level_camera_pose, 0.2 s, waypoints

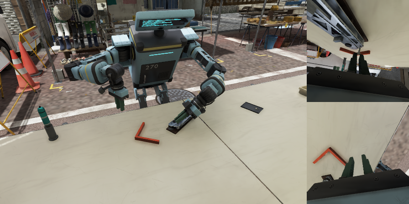R -196 520 798, -1 100 0, -75 -1 66, 24. L 113 579 750, -75 63 -18, 22 -2 -97, 8. Base. Camera 1413, -2 52 85, 100 3 0
R451630449499600500425499566024 L528645437425563482522498403008 B500500500

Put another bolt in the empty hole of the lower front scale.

L528646437425563482522498403000
